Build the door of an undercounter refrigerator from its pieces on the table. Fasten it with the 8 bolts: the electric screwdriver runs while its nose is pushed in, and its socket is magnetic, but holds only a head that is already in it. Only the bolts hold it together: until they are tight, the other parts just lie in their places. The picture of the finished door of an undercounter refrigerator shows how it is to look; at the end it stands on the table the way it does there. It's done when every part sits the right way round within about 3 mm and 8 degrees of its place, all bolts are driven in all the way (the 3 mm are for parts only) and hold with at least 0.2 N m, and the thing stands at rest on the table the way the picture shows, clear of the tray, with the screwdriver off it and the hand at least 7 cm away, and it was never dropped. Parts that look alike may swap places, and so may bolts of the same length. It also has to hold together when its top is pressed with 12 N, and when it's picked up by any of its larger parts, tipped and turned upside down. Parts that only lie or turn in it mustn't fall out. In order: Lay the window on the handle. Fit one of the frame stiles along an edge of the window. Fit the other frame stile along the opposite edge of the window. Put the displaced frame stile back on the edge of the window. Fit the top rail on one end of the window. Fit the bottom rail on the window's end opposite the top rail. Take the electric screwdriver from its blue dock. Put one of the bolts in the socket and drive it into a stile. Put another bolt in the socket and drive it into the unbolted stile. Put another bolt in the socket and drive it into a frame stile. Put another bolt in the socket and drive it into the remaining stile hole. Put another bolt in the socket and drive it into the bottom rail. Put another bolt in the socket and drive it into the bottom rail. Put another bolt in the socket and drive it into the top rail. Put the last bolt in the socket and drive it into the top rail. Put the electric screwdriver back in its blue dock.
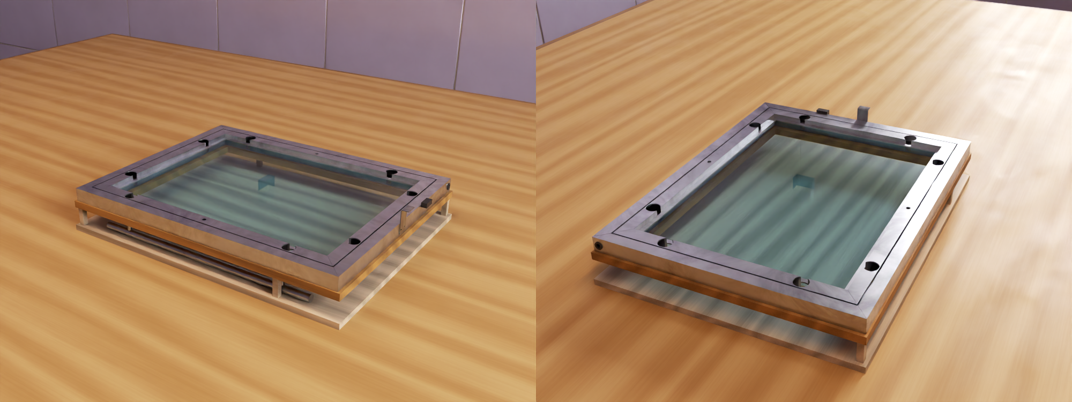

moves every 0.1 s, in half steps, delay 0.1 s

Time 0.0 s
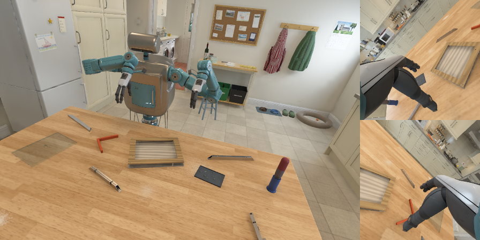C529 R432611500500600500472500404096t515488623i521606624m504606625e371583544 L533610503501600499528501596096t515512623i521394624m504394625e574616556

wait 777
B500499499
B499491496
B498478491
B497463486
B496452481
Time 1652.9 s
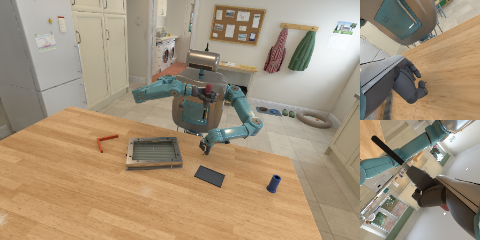C529 R555588467563498422578494563000t535563603i520536569m506535569e450614524 L556684475500600500531500405003t517466606i518439608m506457574e622632482

L499522503501494502500
L501516502
L499510498500498500500
L497508499
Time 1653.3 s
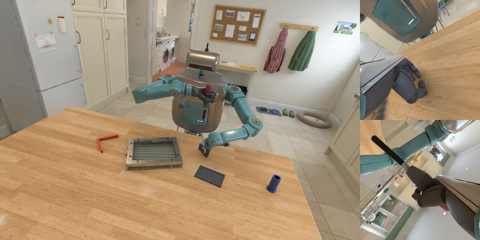C529 R555588467563498422578494563000t535563603i520536569m506535569e450614524 L556688475500600501534501406003t517466606i518439608m506457574e623633483

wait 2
Lt500498500i500502501
Lt500496500i500504501
Lt500496500
Lt500497500i500505500
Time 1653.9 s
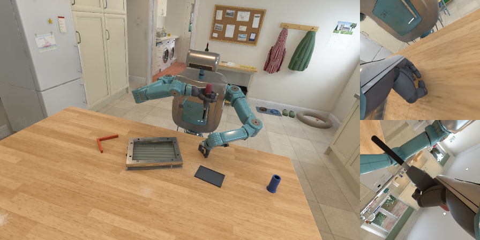C529 R555588467563498422578494563000t535563603i520536569m506535569e450614524 L555688475500600501535501406000t517464606i519442608m506457574e622634483

Ri502511487m500509490 Li500505500
Lt500499500
Lt500498500i500504500
L502504499t500497500
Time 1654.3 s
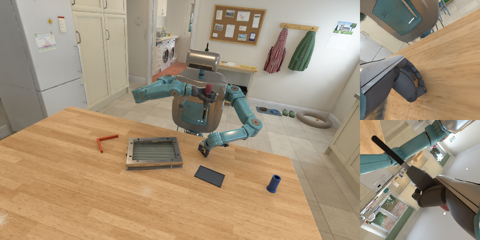C529 R555588467563498422578494563000t535563603i520536570m506535569e450614524 L555688475500600501535501406000t518462606i519446607m506457574e622634483

Lt500496500i500503500
Lt500500499i500501500
Lt501498498i501503499m500500498
Lm500500497
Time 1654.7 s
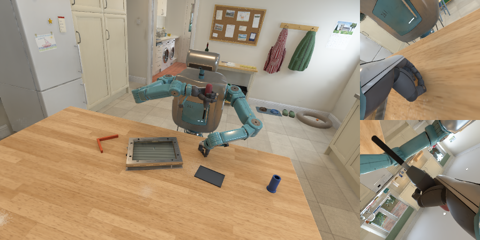C529 R555588467563498422578494563000t535563603i520536570m506535569e450614524 L555688475500600501535501406000t518460606i519447608m506457574e622634483

Lt500497499m500500497
Li500503499m500500497
Lt500498499m500500497
L502500499i500502499m500500497
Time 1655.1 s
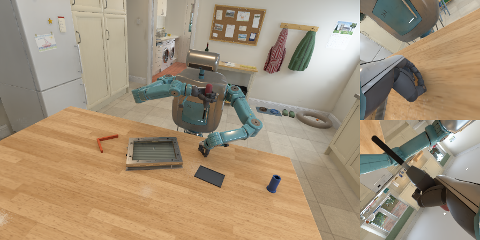C529 R555588467563498422578494563000t535563603i520536570m506535569e450614524 L555688475500600501535501406000t518460606i519447608m506457570e622633483

L502496499t500499499m500500497
L500490500m500499499
L500484500
L500484500t500499500m500500501
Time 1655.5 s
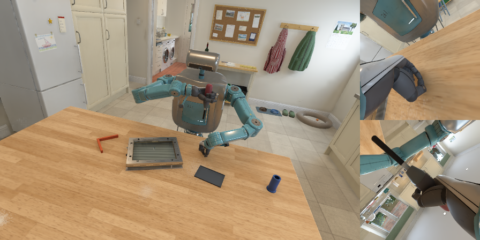C529 R555588467563498422578494563000t535563603i520536570m506535569e450614524 L556687475500600501535501406000t518460606i519447608m506456567e622633483

Ri502510486 L500486500
Li500501500m500500502
hold
hold
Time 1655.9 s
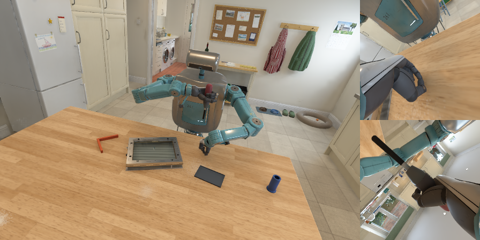C529 R555588467563498422578494563000t535563603i520536569m506535569e450614524 L556685475500600500535500406000t518460606i519447608m506456569e623632482

hold
Lm500500501
Li500502499
hold
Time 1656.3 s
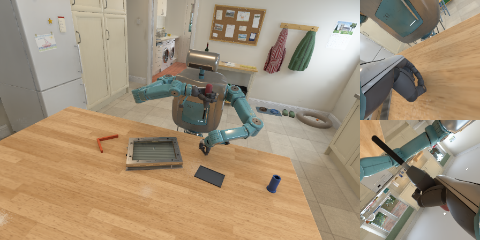C529 R555588467563498422578494563000t535563603i520536569m506535569e450614524 L556685475500600501535500406000t518460606i519447608m506456570e623632482

hold
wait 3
R500496500 L500498500
R500492500 L500492500
R500484500i501511486 L500484500
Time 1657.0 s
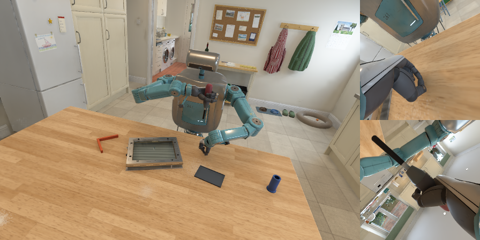C529 R555587467563498422578494563000t535563603i520536569m506535569e450614523 L556684475500600501535500406000t518460606i519447608m507456570e623632482

R503474501 L497476499499500504500
R501466502 L494470500497500510500
R493466498 L490468497495502515500
R483472493 L485466495493502522500
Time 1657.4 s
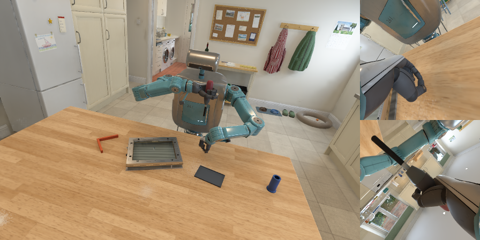C529 R554581467563498422578494563000t535563603i520536569m505535569e450610523 L554678475494600498534501406000t518460606i519447608m507456570e624630482

R469486484 L479468495493502528500
R455502476 L477470495490502531500e525496506
R441520466 L477472495489502534500
R435532462 L476472494489502536500
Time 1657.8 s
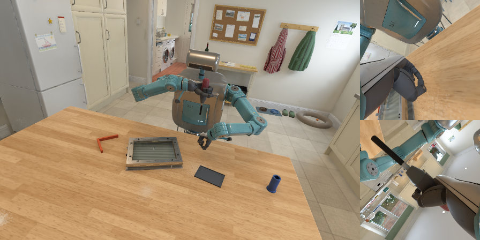C529 R545581462563498422577494563000t535563603i520536569m505535569e449614524 L548671473472596492532501405000t518460606i519448608m507456570e629630483

R438532465 L476474494491502535500
R450524473 L476474494491502533500
R464516483 L476476494489502534500
R477508489 L478476493489502536500
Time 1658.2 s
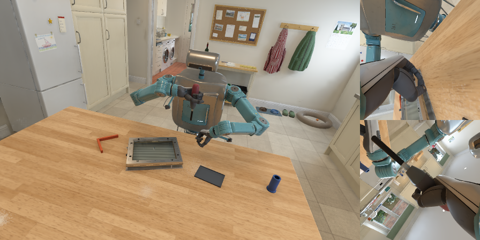C529 R534587457563498422577494563000t535563603i519536569m505535569e447620526 L542665471449585486530502405000t518460606i519448608m507456570e633632486

L478476493489502536500
L476476494489502536500
L475476494489502536500
L474476492489502534500e506516511
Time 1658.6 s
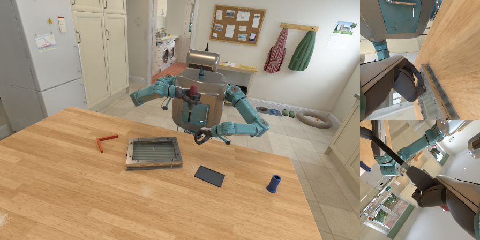C529 R533587456563498422577494563000t535563603i519536569m505535569e447621526 L536660470429568481528502404000t518460606i519448608m507456570e636637489

R500500500i502510486 L474476492489502534500
L475478494489502534500
L475478494491502535500
L475476494489502536500
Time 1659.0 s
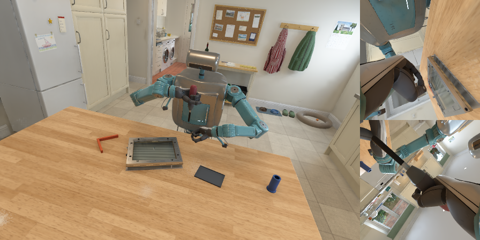C529 R533588456563498422578494563000t535563603i520536569m505535569e447621526 L530654468414546478526502403000t518460606i519448608m507456570e635642491

L475476494489502536500
L475478494491502533500
L476482494491502529500
L481486494492502524500
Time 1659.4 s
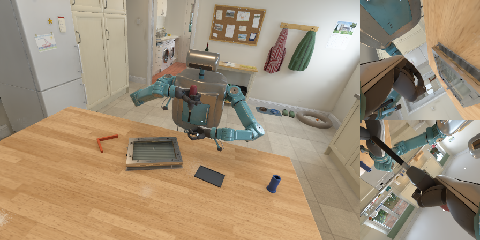C529 R533588456563498422578494563000t535563603i520536569m505535569e447621526 L524648467405523477524501403000t518460606i519448608m507456570e632649493

L486490497493502517500
L491492499497500510500
L496496499499500504500
hold
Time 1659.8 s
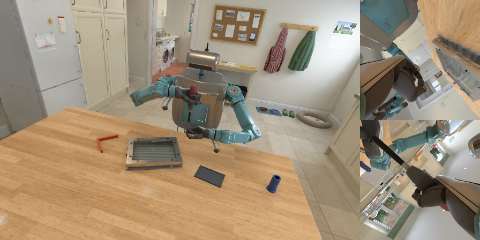C529 R533588456563498422578494563000t535563603i520536569m505535569e447621526 L522646466404514477523500403000t518460606i519448608m507456570e629651494

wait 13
Ri502511487
hold
hold
hold
hold
hold
hold
hold
hold
hold
hold
hold
hold
R500504500500502500500 L501500502500496500500
R497510499500506500500 L501500502498492501500e516496503
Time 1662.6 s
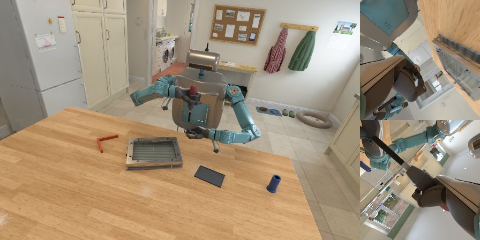C529 R533588456562498422578494562000t535563603i520536569m505535569e447621527 L522646466404514476525500403000t518460606i519448608m507456570e630651494

R497522499501510502500 L501500502498488501500
R495530498501514502500 L501500502497486499500
R492540496501518502500 L499500503499486498500
R492544496501520502500 L498500501498490501500
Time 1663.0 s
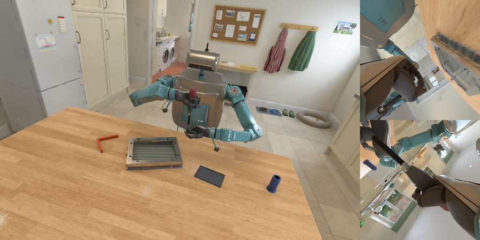C529 R531595455553498415585495553000t535563603i520536569m505535569e443623530 L522646466407514466534498406000t518460606i519448608m507456570e634651495

R493542498500518500500
R496538499500514500500 L500500500500498500500
R496532499503510501500i501511486
R497522499503506501500
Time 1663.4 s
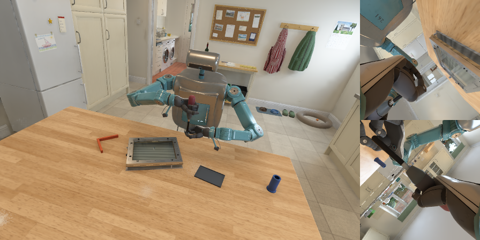C529 R530603454545498411589495545000t535563603i520536569m505535569e440625534 L522646466407514465535498406000t518460606i519448608m507456570e634651496

R499512498
R500508500
R500504500
hold
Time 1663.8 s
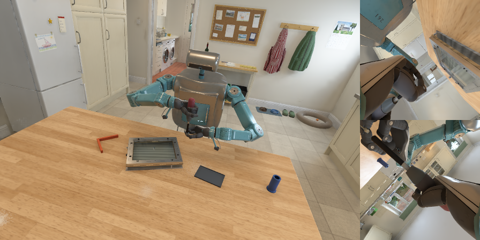C529 R530605454544497410590495544000t535563603i519536569m505535569e439626534 L522646466407514465535498406000t518460606i519448608m507456570e634651496

hold
hold
hold
hold
hold
hold
hold
hold
hold
Ri502510486
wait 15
Ri502511487
hold
hold
hold
hold
hold
hold
hold
hold
hold
hold
hold
hold
L500498500
L500496500503500501500
L499492498
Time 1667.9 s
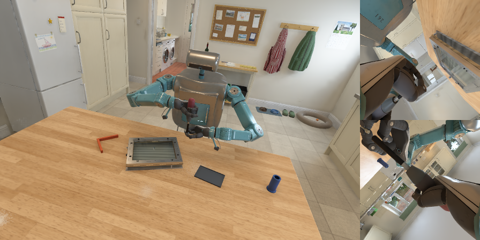C529 R530605454544498410590495544000t535563603i520536569m505535569e439626534 L522646466407514465535498406000t518460606i519448608m507456570e634651496

L499490498504500501500
L500488500
L500492500
L500494500
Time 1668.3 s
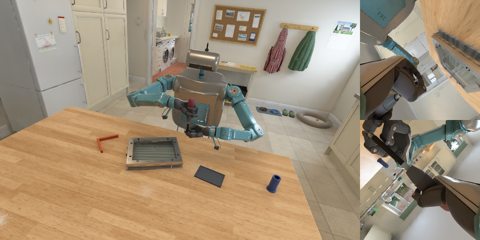C529 R530605454544498410590495544000t535563603i520536569m505535569e439626534 L522644466407514465535501406000t518460606i519448608m507456570e634650495

L500496500
Ri501511486 L500496500
L500496500
L500496500
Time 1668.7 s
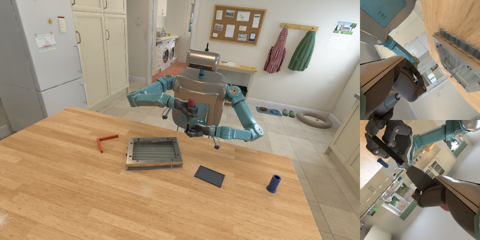C529 R530605454544498410590495544000t535563603i520536569m505535569e439626534 L522643466407514465535501406000t518460606i519448608m507456570e634650495

L500496500
L500494500
hold
hold
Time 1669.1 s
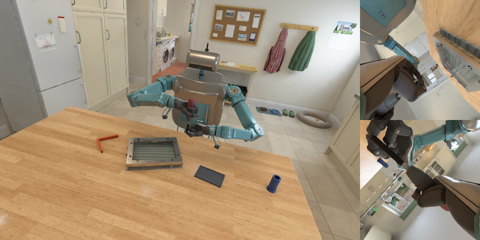C529 R530605454544498410590495544000t535563603i519536569m505535569e439626534 L521642466407514465535501406000t518461606i519448608m507456570e634650495

hold
L500500500
L500504500
L500508500
L500514500
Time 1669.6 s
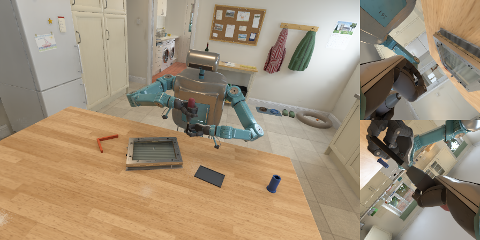C529 R530605454544498410590495544000t535563603i519536569m505535569e439626534 L521643466407514465535501406000t518461606i519448608m507456570e634650495

L500516500
Ri502511487 L501514502
L501510502
hold
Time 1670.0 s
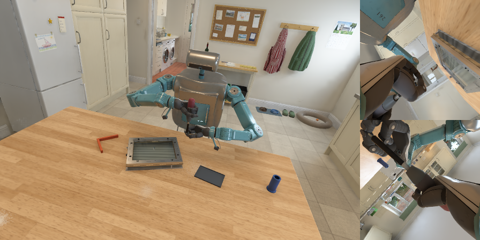C529 R530605454544498410590495544000t535563603i520536569m505535569e439626534 L522646466407514465535501406000t518460606i519448608m507456570e634652496

hold
L500500500
hold
hold
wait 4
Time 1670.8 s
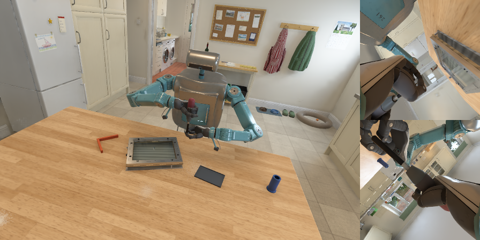C529 R530605454544498410590495544000t535563603i520536569m505535569e439626534 L521646466407514465535501406000t518460606i519448608m507456570e634652496

hold
hold
hold
hold
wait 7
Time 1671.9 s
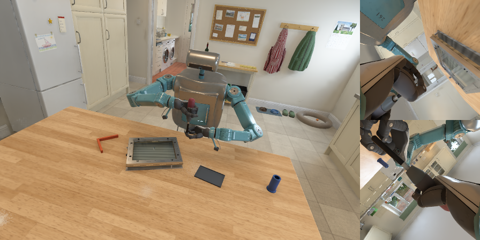C529 R530605454544498410590495544000t535563603i520536569m505535569e439626534 L522646466407514465535501406000t518460606i519448608m507456570e634652496

Ri502510486
hold
hold
hold
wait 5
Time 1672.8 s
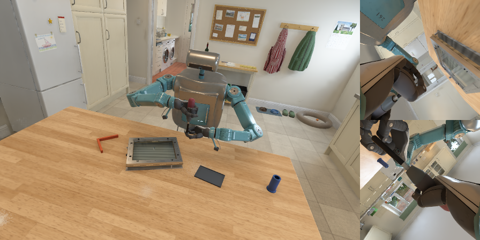C529 R530605454544498410590495544000t535563603i520536569m505535569e439626534 L522646466407514465535501406000t518460606i519448608m507456570e634652496

hold
hold
hold
hold
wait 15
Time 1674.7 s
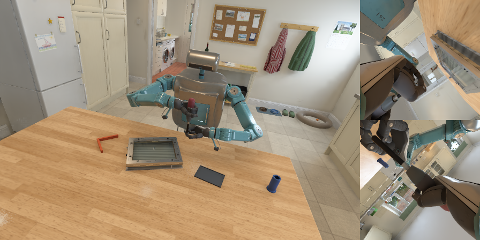C529 R530605454544498410590495544000t535563603i520536569m505535569e439626534 L522646466407514465535501406000t518460606i519448608m507456570e634652496

Ri501511487
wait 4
R499498503 L502500499502498499500i500499500m500500501
R497496503500498500500 L508498499506496498500t500503500i500496500m500500502
R495500510500492500500 L516494498509492495500t500506500i499492500
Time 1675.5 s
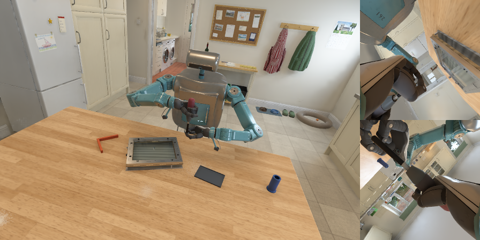C529 R530605454544497410589495544000t535563603i519536569m505535569e439626534 L522646465408515464537502407000t518460606i519447608m507456571e634651496

R492508520503486501500 L523492498514488491500t500507500i499492500m500500502
R488522532503478501500 L530490495519486487500m500500502
R484536544502472499500 L538488493522482486500m500500502e544458499
R482548549502466499500 L542486491524480485500m500500502
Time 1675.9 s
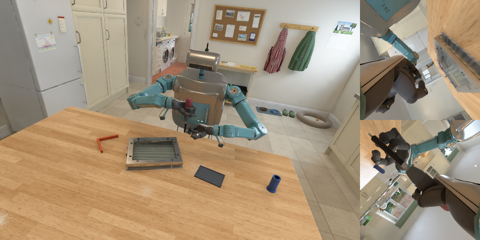C529 R528609461557498418582494557000t535563603i519536569m505535569e440635537 L529645464414528457547510412004t518467606i518439608m507456573e642645496

R480552552500464500500 L542486493526480484500
R480554550500464500500i502510487 L542486493526480484500
R482556551502464499500 L542486491526480484500
R485556546502466499500 L542486491524480483500
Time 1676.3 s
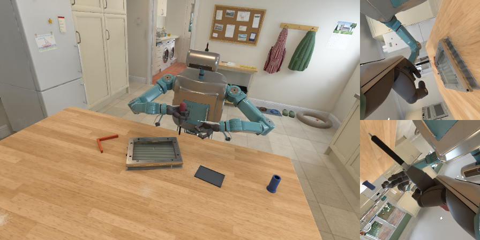C529 R524621473576497435564494576000t535563603i520536569m505535569e440644542 L539642462425546452561520423004t518467606i518439608m507457574e651636497

R486554539501472502500 L541486490524480483500
R491550527501480502500 L541486490526480484500
R495542517503488501500 L541486490526480484500
R499530509503494501500 L541486490526480484500e519460506
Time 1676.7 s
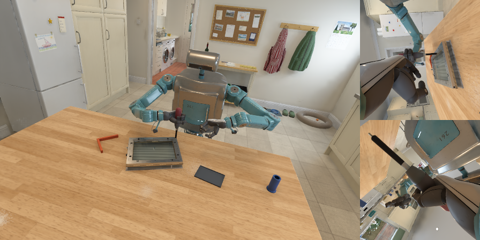C529 R522631479585497447552494585000t535563603i520536569m505535569e441648545 L548640460439563452575524438004t518467606i518439608m507457574e656628498

R499520504 L540486492526480482500
R501512502 L539486490526480482500
L538488488524480485500
L538488488524480485500
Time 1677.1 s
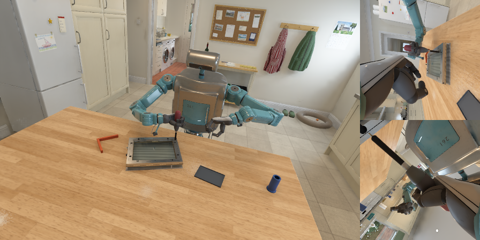C529 R522634480586497448551493586000t535563603i520536569m505535569e442649545 L557638458455578457586525455004t518467606i518439608m507457574e659621499

L539488490526480484500
L539486490526480482500
L541486490526480482500
L542486487524480485500
